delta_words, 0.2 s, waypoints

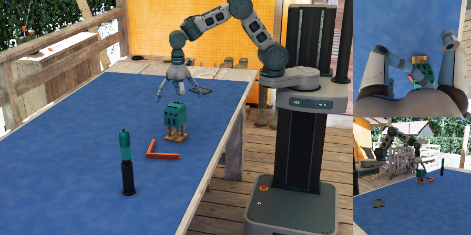R -10 672 1772, 0 100 1, 23 1 -97, 3, tips 0 -11 127, 97 0 156, 0 11 127, -98 0 156. Base. Camera 823, -1 40 92, 100 3 0

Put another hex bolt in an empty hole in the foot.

R left 13 up 10 near 45 ccw 25 close 3t500502498i500500500m500496496r500500500 B500500500
